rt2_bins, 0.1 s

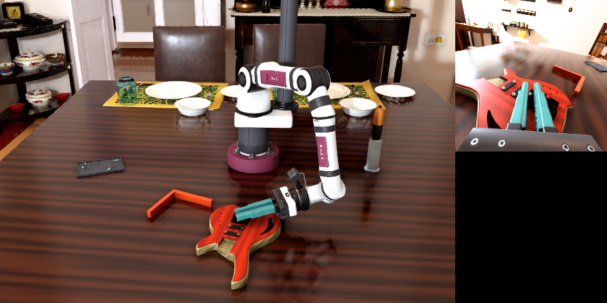R 401 -29 809, 22 -96 -19, -97 -24 7, 10. Camera 1430 4 1467, -90 -6 -42, -6 100 -1

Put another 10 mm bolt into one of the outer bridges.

0 125 124 132 128 124 122 222
